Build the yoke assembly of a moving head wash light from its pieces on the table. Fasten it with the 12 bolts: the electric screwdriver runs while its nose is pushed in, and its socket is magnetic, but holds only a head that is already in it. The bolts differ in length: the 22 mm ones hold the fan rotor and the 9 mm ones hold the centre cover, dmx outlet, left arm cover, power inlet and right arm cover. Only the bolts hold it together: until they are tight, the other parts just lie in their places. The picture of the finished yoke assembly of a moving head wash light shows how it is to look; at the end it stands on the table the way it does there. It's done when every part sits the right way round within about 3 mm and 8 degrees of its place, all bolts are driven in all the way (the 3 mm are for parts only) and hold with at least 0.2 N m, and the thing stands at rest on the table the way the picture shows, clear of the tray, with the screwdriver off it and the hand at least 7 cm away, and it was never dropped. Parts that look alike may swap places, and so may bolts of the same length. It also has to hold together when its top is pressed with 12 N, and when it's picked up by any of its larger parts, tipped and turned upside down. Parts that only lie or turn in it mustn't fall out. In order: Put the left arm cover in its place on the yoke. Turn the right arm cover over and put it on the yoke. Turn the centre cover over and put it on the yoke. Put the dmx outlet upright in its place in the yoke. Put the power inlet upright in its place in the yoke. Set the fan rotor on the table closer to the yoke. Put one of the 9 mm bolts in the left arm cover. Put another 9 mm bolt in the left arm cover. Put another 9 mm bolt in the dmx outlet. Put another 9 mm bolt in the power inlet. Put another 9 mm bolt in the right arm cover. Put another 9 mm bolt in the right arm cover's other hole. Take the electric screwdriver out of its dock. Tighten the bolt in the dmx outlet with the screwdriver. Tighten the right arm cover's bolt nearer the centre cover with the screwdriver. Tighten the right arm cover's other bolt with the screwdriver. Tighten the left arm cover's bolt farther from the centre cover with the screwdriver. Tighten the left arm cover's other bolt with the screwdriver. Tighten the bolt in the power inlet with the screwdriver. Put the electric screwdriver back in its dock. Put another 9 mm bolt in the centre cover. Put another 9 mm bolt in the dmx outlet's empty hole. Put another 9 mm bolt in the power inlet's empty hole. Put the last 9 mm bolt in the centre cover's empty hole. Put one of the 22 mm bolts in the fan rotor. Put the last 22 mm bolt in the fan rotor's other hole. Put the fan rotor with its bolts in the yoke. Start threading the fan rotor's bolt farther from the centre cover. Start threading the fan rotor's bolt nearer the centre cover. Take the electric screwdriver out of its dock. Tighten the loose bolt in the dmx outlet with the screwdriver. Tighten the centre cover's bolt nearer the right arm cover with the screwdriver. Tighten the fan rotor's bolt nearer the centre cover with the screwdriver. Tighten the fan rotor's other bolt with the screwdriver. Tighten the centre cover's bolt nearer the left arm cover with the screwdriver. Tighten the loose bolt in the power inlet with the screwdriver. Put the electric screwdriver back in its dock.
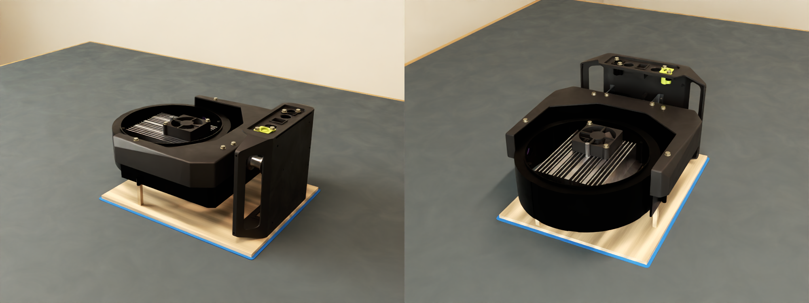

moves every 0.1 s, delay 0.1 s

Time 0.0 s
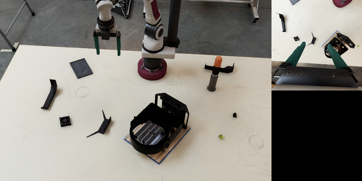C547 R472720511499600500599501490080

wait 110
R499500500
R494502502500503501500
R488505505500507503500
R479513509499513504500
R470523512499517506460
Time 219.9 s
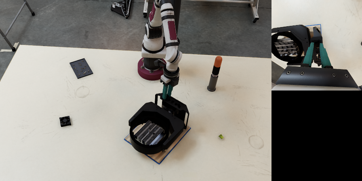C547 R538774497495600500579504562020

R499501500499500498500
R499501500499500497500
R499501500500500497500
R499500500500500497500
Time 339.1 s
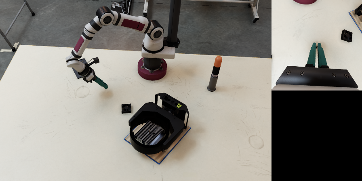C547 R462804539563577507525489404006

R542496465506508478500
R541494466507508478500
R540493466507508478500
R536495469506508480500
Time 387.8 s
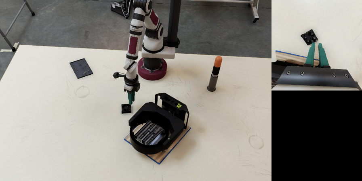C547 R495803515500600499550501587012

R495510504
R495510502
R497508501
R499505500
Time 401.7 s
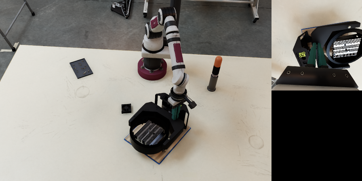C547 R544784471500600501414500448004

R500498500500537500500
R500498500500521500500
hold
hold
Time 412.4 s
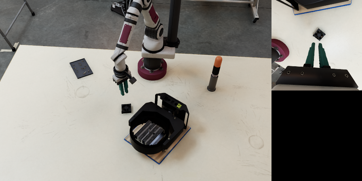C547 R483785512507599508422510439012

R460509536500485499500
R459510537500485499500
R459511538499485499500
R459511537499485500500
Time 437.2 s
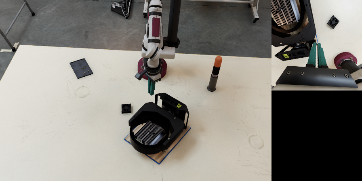C547 R519772502499600500440499580004

R536498484500465499500
R526508489500475499500
R514512494499487498500
R505510498
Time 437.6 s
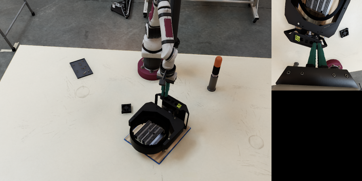C547 R534770495499600501409499541004

R501506500
hold
hold
hold
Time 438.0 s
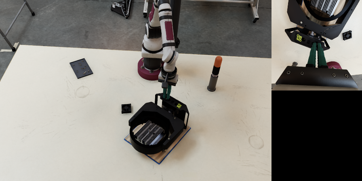C547 R535773495501600500407501538004

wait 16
R500501499
R500503499
R500503500
R500502500
R500501500
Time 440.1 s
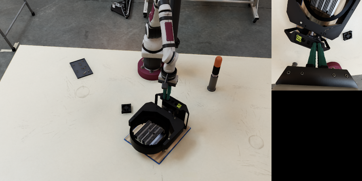C547 R535774494501600500407501538004

R500502500
R500502500
R500502500
hold
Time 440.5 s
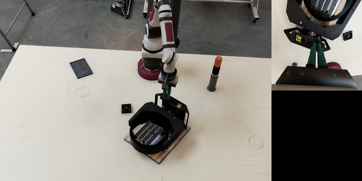C547 R535775494501600500407501538004

hold
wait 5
R500501500500497501500
R500501500500492501500
R500501500500492500500
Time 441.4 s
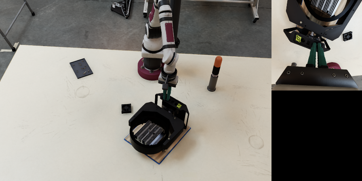C547 R535775494501600500407501536004

R500502500
R500502500500499500500
hold
hold
R501502500
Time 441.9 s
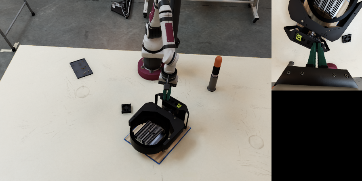C547 R535775494500600500404500529004

hold
R500502501
R499502501
hold
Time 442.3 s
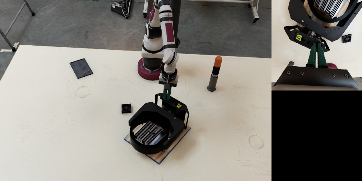C547 R535775494500600500404500529004

R499502500
R500503500
R500503500500501500500
R500503500500504500500
R500503500500517500500
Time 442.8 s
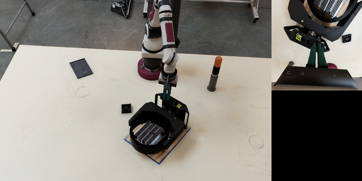C547 R535775494500600500404500530004

R500503500501537500500
R500503500501550500500
R500503500500555500500
R499503500500555500500
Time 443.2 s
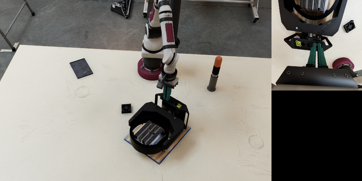C547 R535775495501600500427500569004

R499503500500555500500
R500503500501556500500
R500503501501556500500
R500503501500556500500
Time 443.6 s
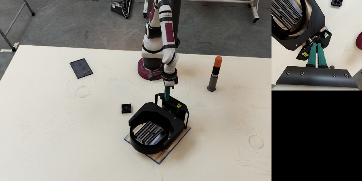C547 R536775495501600499489501599004

R500503501500556500500
R500503501501556499500
R500503500501556499500
R499503500500556500500
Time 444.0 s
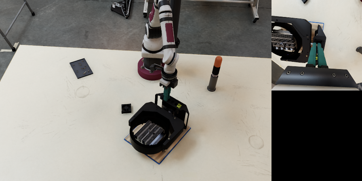C547 R537775495500600499572501569004

R499503500500555500500
R500503500500555499500
R500502500501556499500
R500502500501556500500
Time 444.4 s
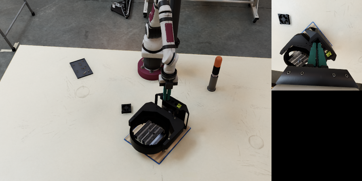C547 R538775494500600499600500495004

R500502500500555500500
R500503500500555500500
R500503500500555499500
R500503500500556499500
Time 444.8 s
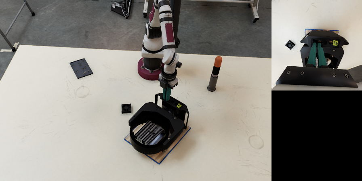C547 R537775493499600500566501424004

R501503500500556500500
R501503500500556500500
R501503500499555500500
R501503500499555499500
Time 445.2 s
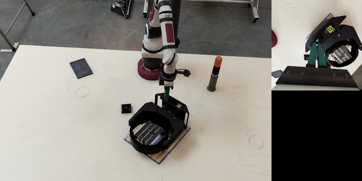C547 R536775493499600501500501400004

R501502500500555499500
R501502499500544499500
R500502499500522500500
hold
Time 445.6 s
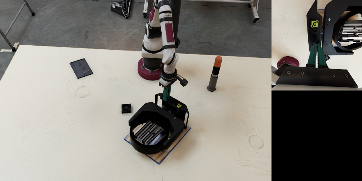C547 R535775493500600501425501434004

R500502499499501500500
hold
hold
hold
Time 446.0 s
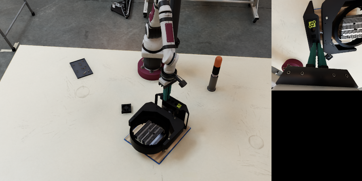C547 R535775493500600501422500438004

R500500499
R500499500
hold
R500498500500506500500
R500498500500524499500
R500498500500540499500
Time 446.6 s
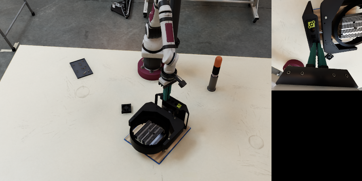C547 R535775493500600501417500444004

R500498500500544500500
R500498500500537501500
R500498500500520500500
R500498500500506500500
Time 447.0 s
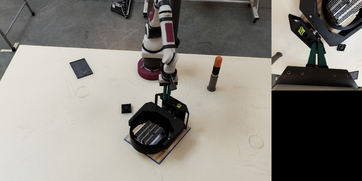C547 R535775494500600500400500497004

R500498500500501500500
hold
hold
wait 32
R500498500500500500514
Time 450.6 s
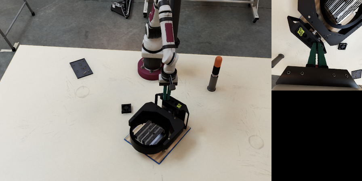C547 R535775494501600500400501499004

R500498500500500500505
hold
hold
R500499500
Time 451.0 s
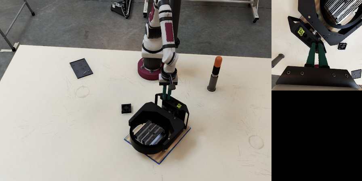C547 R535775494501600500400501499009

R500493500
R497488502
R486489510502497498500
R473494519504494497500
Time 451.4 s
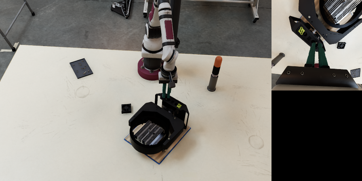C547 R534771495501600500400501499009

R464501526504492497500
R459507529504491497500
R456510531504491497500
R456510531503491497503
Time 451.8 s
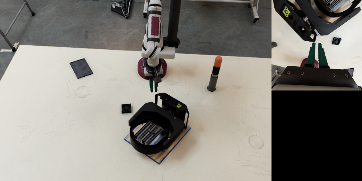C547 R518772505506600506401507487009

R457512531503491498500
R457513531503491499500
R457513532502491499500
R458512534502491499500
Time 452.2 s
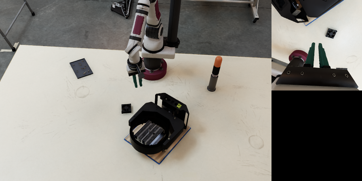C547 R500777518510599510404513475012

R458512533502491499500
R458513533502491500500
R458513533501490500500
R457513532501490500500
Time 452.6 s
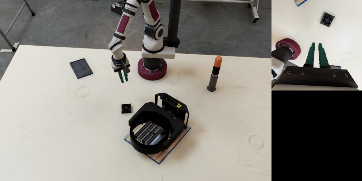C547 R482783532512599512409516463012

R457512532501490500500
R457511533500490501500
R457511533500490501500
R457512533500490501500
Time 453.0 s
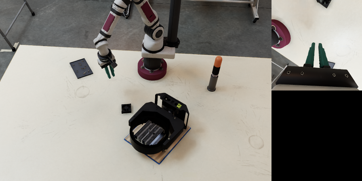C547 R464788545512598513415517450012

R457512533499490502500
R457511533499490502500
R458512533499490502500
R458513534499491503500
